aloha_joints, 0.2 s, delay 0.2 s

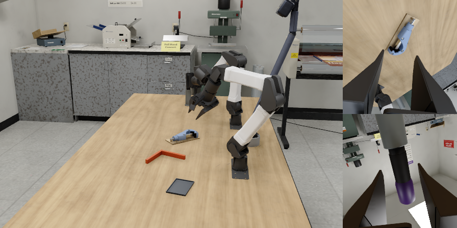R joints -38 -3 140 -37 116 5, 358 -624 143, 43 -89 -16, 90 44 0, 52. L joints 32 -34 117 63 79 -87, 273 180 199, 35 -44 -83, 74 -41 53, 45. Camera 153 1757 693, 13 -95 -30, -99 -14 0
[0.559, -0.586, 2.049, 1.108, 1.380, -1.519, 0.61, -0.667, -0.044, 2.448, -0.653, 2.017, 0.079, 0.69]

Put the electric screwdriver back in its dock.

[0.559, -0.586, 2.050, 1.108, 1.380, -1.519, 0.61, -0.661, -0.073, 2.469, -0.635, 2.021, 0.079, 0.69]
